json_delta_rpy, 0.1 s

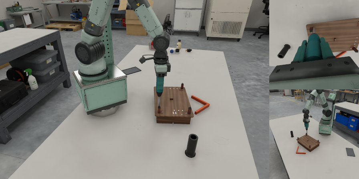R 265 230 233, 0 2 -100, -88 47 1, 36. Camera 920 -245 697, -76 39 -52, 46 89 -2

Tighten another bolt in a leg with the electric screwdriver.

{"arm": {"grip": 0.00}}
